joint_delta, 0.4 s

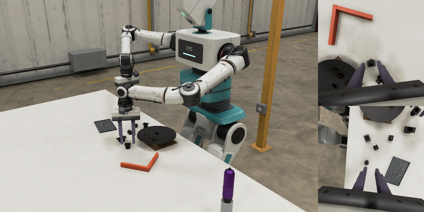R joints 104 54 -117 119 -90 72 -30, 391 -238 107, 0 0 -100, 100 5 0, 30. L joints 68 8 -76 64 -114 90 -64, 533 35 38, -1 0 -100, 89 -46 -1, 45. Torso joints 353. Base. Camera 1081 1237 751, -48 -79 -38, -85 52 -2

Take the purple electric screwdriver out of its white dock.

R500499500501499501502500 L518601516616524545513518 B500500500
